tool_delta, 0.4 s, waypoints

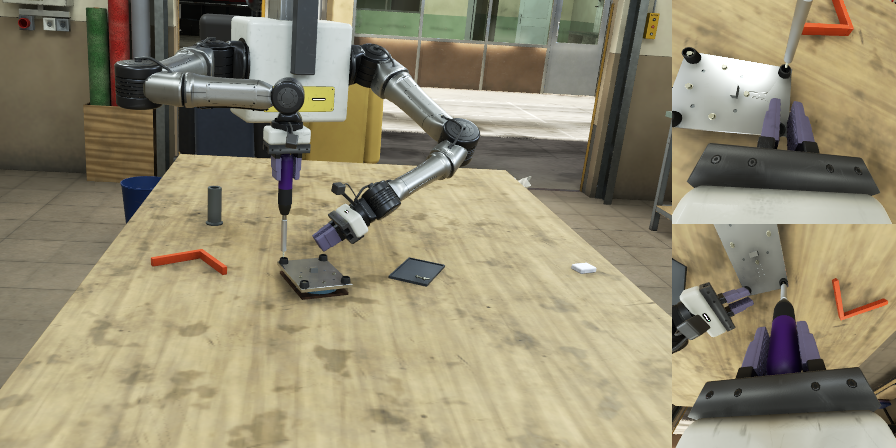R -89 389 1554, 1 100 0, -94 1 -34, 32. L 0 557 1588, -79 54 -30, -36 -1 93, 13. Base. Camera 633, 2 31 95, 100 -6 0

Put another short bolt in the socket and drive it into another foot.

R499498508500500500468 L500500500 B500500500
